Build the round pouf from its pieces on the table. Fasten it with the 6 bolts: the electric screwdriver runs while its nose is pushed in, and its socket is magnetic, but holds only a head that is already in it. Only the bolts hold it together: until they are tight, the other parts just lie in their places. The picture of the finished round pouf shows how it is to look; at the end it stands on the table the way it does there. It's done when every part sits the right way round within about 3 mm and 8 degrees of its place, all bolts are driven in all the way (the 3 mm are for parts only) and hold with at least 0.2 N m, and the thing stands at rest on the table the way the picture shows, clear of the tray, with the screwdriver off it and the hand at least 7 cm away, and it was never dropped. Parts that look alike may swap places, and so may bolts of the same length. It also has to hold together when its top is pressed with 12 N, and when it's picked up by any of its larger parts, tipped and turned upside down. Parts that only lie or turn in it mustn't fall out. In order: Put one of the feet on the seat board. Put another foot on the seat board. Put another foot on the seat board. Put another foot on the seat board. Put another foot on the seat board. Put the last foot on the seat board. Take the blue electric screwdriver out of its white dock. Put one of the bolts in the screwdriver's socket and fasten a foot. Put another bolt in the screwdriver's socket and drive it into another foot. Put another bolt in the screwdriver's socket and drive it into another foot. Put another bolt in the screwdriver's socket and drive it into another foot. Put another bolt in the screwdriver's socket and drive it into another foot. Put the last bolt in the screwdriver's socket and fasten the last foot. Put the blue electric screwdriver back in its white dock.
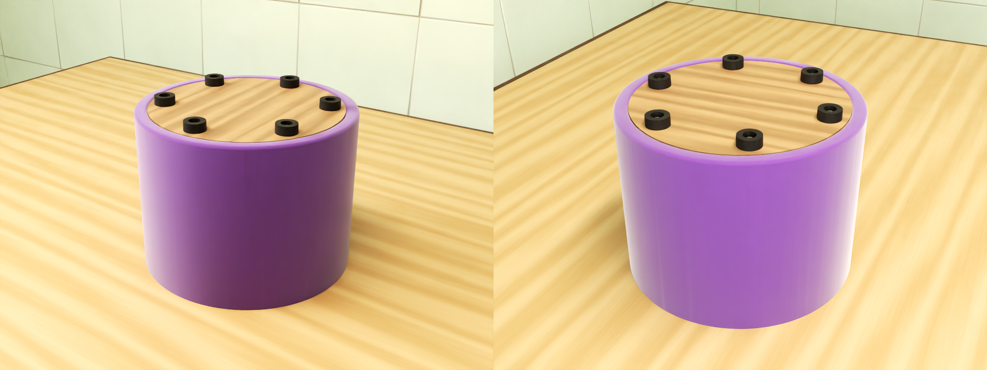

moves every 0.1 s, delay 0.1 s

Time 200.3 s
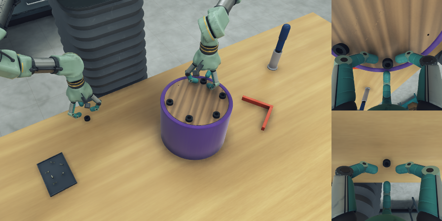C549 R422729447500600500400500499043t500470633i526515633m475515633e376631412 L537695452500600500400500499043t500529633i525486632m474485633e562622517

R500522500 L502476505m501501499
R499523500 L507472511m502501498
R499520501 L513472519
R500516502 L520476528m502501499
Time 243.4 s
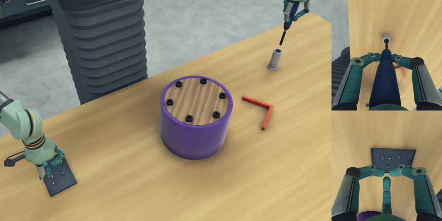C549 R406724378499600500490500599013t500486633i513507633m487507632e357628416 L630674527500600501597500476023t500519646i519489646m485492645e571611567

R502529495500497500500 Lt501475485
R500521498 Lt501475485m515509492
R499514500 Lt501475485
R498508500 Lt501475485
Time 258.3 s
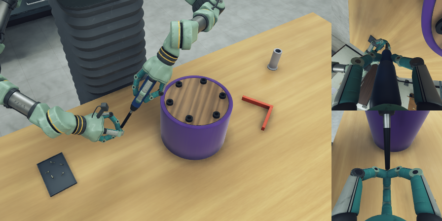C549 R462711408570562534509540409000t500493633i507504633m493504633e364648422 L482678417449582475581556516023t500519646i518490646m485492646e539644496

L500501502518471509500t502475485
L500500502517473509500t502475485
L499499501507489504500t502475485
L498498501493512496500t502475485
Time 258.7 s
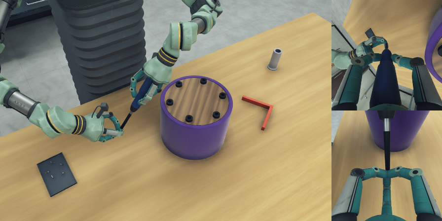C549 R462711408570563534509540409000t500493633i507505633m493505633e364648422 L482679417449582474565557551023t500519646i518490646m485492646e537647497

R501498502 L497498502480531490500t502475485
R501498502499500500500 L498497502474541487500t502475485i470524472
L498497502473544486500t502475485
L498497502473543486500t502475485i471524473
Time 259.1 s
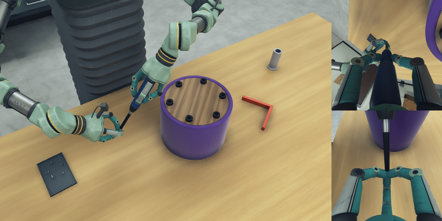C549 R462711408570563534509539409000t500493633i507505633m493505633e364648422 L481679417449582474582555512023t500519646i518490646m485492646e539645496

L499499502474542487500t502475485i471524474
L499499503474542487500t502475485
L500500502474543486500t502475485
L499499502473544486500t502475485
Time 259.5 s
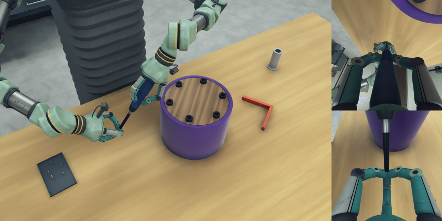C549 R462711408570563534509539408000t500493633i507505633m493505633e364648422 L481679418449582475583539460023t500519646i518490646m485492646e541641496

L499499502473544486500t502475485
L499499501473543486500t502475485
Ri496495497 L499499501484524492500t502475485
L499498500502496501500t502475485
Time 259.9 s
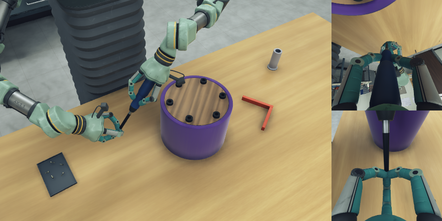C549 R462711408570563534509539408000t500493633i506505633m493505633e364648422 L480679418450583475548502412023t500519646i518490646m485492646e542637495

L499498501517472509500t502475485
L499499501525460513500t502475485e493514499
Re504498496 L500499501526456515500t502475485
L500500501527455515500t502475485
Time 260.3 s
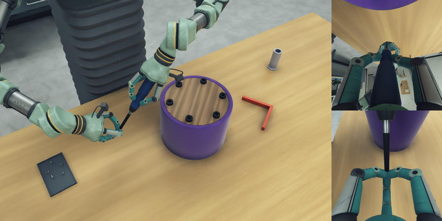C549 R462711408570563534509539408000t500493633i506505633m493504633e364648422 L480679417450583475565517426023t500519646i518490646m485492646e542638495

L500500502527456514500t502475485
Ri497495496 L500500502527457514500t502475485
L500501502527456514500t502475485
L501501502527455515500t502475485
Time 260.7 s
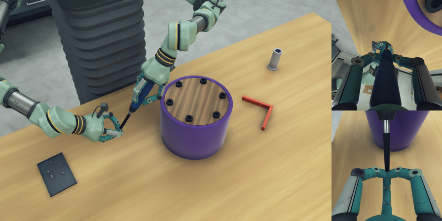C549 R462711408570563534509539408000t500493633i506505633m493504633e364647421 L481679417449582475586546478023t500519646i518490646m485492646e540642495

L500500502527455515500t502475485
Ri497494496 L500500502527456514500t502475485
L499499502516474508500t502475485i471524473
L499499502499502500500t502475485
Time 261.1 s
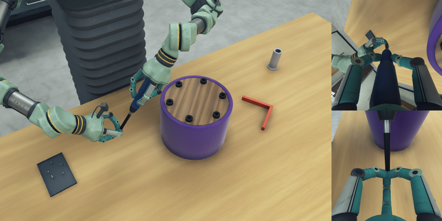C549 R462711408570563534509539408000t500493633i506505633m493504633e364647421 L481680417449582474569557545023t500519646i518490646m484492646e538647496

L499499502483527492500t502475485
L499499502476540488500t501475485i471524474m513508493
Rm505498497 L499498501473543486500t501475485
L499497501473543486500t501475485
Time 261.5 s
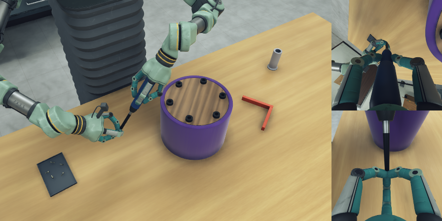C549 R462711408570563534509539408000t500493633i506505633m493504632e364647421 L481680417449582475582555512023t500519646i518490646m484492646e539645496

L500496502479533490500t501475485
L502494503488519494500t501474485i471523474
Rm504497497 L505490504t501474485
Rt500504497 L507487505t501475485
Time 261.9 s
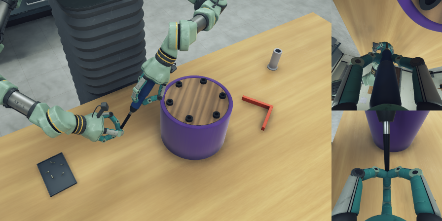C549 R463711408570563534510539408000t500493633i507505633m493504632e364647421 L481679418449583475585543470023t500519646i518490646m485492646e541641496

L508484505t501475485
Ri495497496 L507481504t501475485
R500499502 L505483503t501475485
R500499502 L503489502t501475485
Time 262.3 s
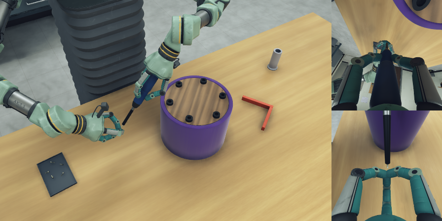C549 R463711408570563534509539408000t500494632i506503632m493504632e364647421 L483674418449582475585543470023t500519646i518490646m485492646e543639496

Lt501475485
Ri496498497 Lt501475485
Lt501475485
Lt501475485
Lt501475485
Lt501475485
Lt501475485
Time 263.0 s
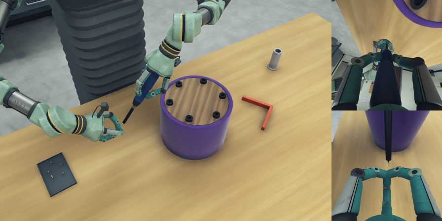C549 R462711409570563534509539408000t500494632i506503632m493504632e364647421 L484673418449582475585543470023t500519646i518490646m485492646e543638496

Lt501475485
Lt501475485
Lt501475485
Lt501475485
Lt501475485
Lt501475485
Lt501475485
Lt501475485
Lt501475485
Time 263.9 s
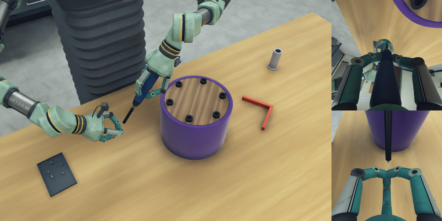C549 R462711409570563534509539408000t500494632i506503632m493504632e364647421 L484673418449582475585543470023t500519646i518490646m485492646e543638496

Lt501475485
Lt501475485m513509493
Lt501475485
Lt501475486
Lt501475486
Lt501475485
Lt501475485
Lt501475485
Lt501475485
Lt501475485
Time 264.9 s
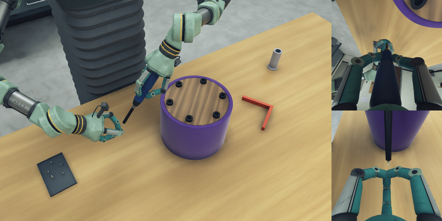C549 R462711409570563534509539408000t500494632i506503632m493504632e364647421 L484673418449582475585543470023t500519646i518490646m484492646e543638496

Lt501475485
Lt501475485
Lt501475485
L502494503t501475485
L505489505t501475485
L511480507500500499500t501475485
L517472508501500497500t501475485
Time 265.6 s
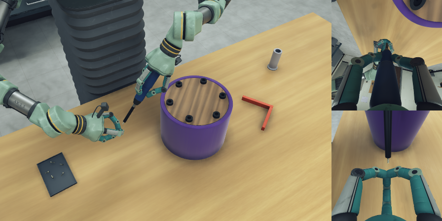C549 R462711408570563534509539408000t500494632i506503632m493504632e364647421 L485671419449582475585543470023t500519646i518490646m484492646e544637497

L521466508503501494500t501475485
R499499501499500501500 L522464508506501490500t501475485
R495500498497499502500 L521464507508500487500t501475485
R489502495495497504500t500503499i497499498m503498498 L519466506508500484500t501475485
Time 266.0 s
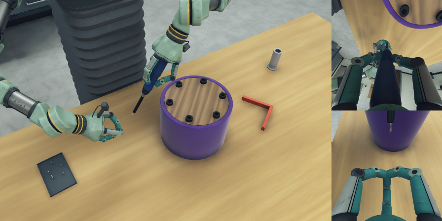C549 R462711408570563534509539408000t500494632i506503632m493504632e364647421 L492661421456587479588537471023t500519646i518490646m484492646e548627496

R480505490491495507500t500503498i496498497m504498497 L519470504509500483500t501475485
R473508486487493510500 L521473503509500482500t501475485m514509492
R466511482484491513500t500502498i497499498m503498498 L523478502510500481500t501475485
R461513481483489515500t500498500i500501500m500499500 L523482502510500481500t501475485i471523475
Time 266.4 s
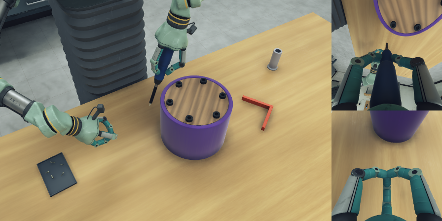C549 R455714404562573530512529405000t500494632i506503632m493504632e363644420 L500651422475596489594521474023t500519646i518490646m484492646e546610492

R458514480483488515500t500496500i503502500m498501500 L521490502509500483500t501475485
R457513479484488516500t500496500m497501500 L518497502507500486500t501475485
R457512480485487516500t500497500i503502500m497502500 L514506501505500490500t501475485
R459511480485487517500t500497500i503502500 L509510501503500493500t501475485
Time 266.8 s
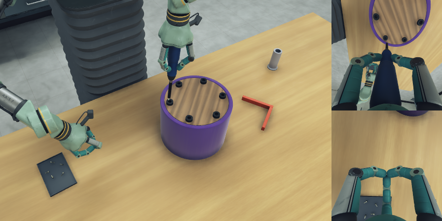C549 R439720396543588521522512403004t500490632i509505632m491505632e360638418 L507649423495600499597505476023t500519645i518490646m484492646e541598487

R459512481486486517500 L505511502t501475485
R459512480486486517500t500498500m498501500 L502509503t501475485
R459513482487486517500 L500505503t501475485
R461514483488487517500t500499500i501501500 Lt501475485
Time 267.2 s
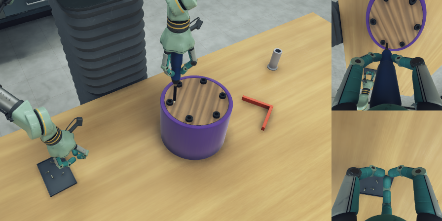C549 R426724389524596512535503406009t500487632i511506632m489506632e360633417 L509653423499600501597501476023t500519645i518490646m484492646e540598486

R467516485490489516500 Lt501475486
R474518487493491513500 Lt501475486
R483518491495493509500 Lt501475486
R490516495497496505500 Lt501475486
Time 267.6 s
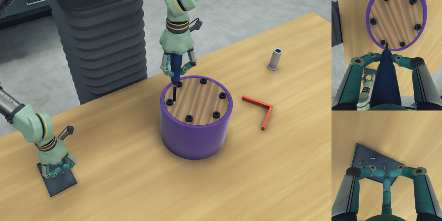C549 R413730383505600502548500412011t500486632i512507632m488507632e362632416 L509654423499600501597501476023t500519646i518490646m484492646e540599486

R495512499 Lt501475486
R498508501 Lt501475486
Lt501475486
Lt501475486
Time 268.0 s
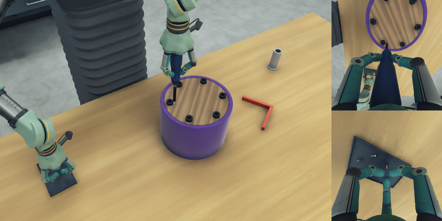C549 R410736381500600500551500414012t500486632i512507632m488507632e364635416 L509654423499600501597501476023t500519646i518490646m484492646e540599486

R501498502 Lt501475486
Lt501475486
Lt501475486
Lt501475486
Lt501475486
Lt501475486
Lt501475486
Lt501475486
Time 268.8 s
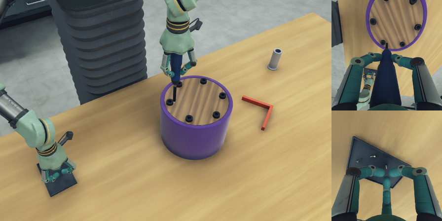C549 R410736381500600500551500414012t500486632i512507632m488507632e364635416 L509654423499600501597501476023t500519646i518490646m484492646e540599486

Lt501475486
Lt501475486m515509492
Lt501475486
Lt501475485
Lt501475485
Lt501475485
Lt501475485
Lt501475485
Lt501475485
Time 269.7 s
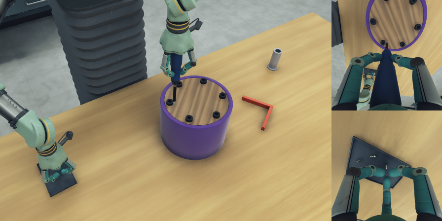C549 R410736381500600500551500414012t500486632i512507632m488507632e364635416 L509654423499600501597501476023t500519645i518490646m484492646e540599486

L498498504t501475485m515510491
L496499506t501475485
L492500508t501475485
L491500509t501475485
L491501509t501475486
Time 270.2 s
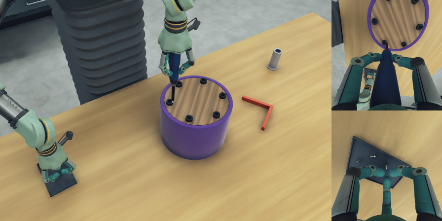C549 R410736381500600500551500414012t500486632i512507632m488507632e364635416 L508654424499600501597501476023t500519645i518490646m484492646e541599486

L494501508t501475486
L497502506t501475485
L499501503t501475485
L500500502t501475486
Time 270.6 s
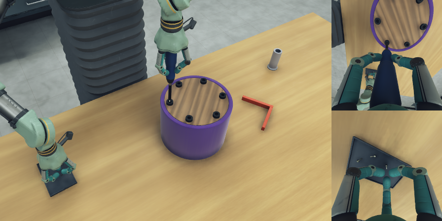C549 R410736381500600500551500414012t500486632i512507632m488507632e364635416 L505655426499600501597501476023t500519645i518490646m484492646e541600487

Lt501475486
Lt501475486
Lt501475486
Lt501475486
Lt501475486
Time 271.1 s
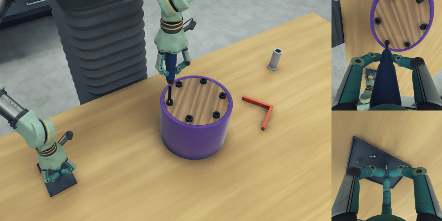C549 R410736381500600500551500414012t500486632i512507632m488507632e364635416 L505656426499600501597501476023t500519646i518490646m484492646e541600487

Lt501475486
Lt501475486
Lt501475486
Lt501475486
Lt501475486
Lt501475486
Lt501475486
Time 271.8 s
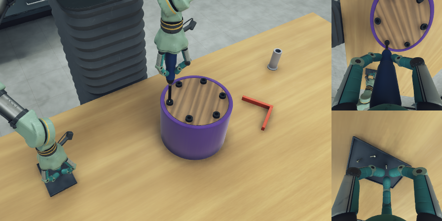C549 R410736381500600500551500414012t500486632i512507632m488507632e364635416 L505656426499600501597501476023t500519646i518490646m484492646e541600487

L500499502t501475486m516510491
L501502502500500499500t501475486
L502504502t501475486
Lt501475486
L501501502t501475486i472522476
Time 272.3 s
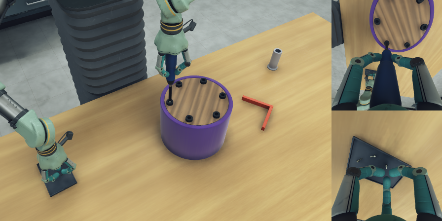C549 R410736381500600500551500414012t500486632i512507632m488507632e364635416 L505657426500600501597500476023t500519645i518490646m484492646e541601487

Lt501475486
Lt501474485i471523475
Lt501475485
Lt501475485
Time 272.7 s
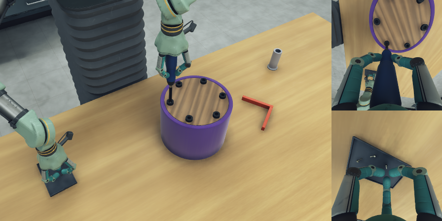C549 R410736381500600500551500414012t500486632i512507632m488507632e364635416 L506658426500600501597500476023t500519645i518490646m484492646e541601487

Lt501475486
Lt501475486
Lt501475485m516510490
Lt501475485
Lt501475485
Lt501475486i472522476
Lt501475486
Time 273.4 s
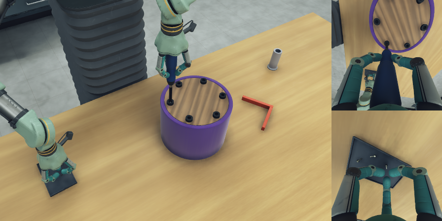C549 R410736381500600500551500414012t500486632i512507632m488507632e364635416 L506658426500600501597500476023t500519645i518490646m484492646e541601487

Lt501475485i471522475
L500498502t501475485
L500499502t501475485
L500500502t501475485
L500500502t501475485
L500500502t501475485
Lt501475486i472522476
